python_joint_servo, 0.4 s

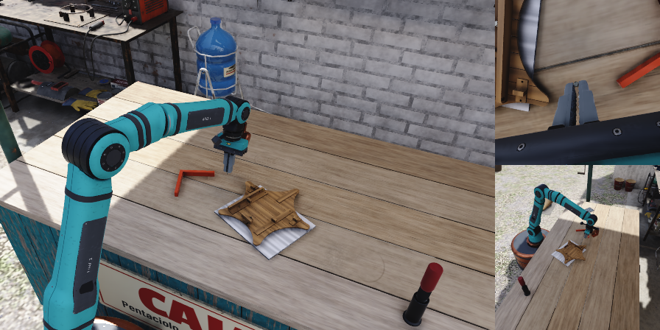R joints 11 18 91 -2 83 -11, 760 -146 834, -22 2 -98, 0 100 2, 6. Base. Camera -267 -667 1732, 73 32 -61, 41 -91 2
arm.servo_j([0.197, 0.312, 1.590, -0.032, 1.450, -0.190])
arm.gripper.move(0.006)
base.move(0.000, 0.000, 0.000)

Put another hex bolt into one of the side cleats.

arm.servo_j([0.298, 0.451, 1.418, -0.096, 1.662, -0.220])
arm.gripper.move(0.000)
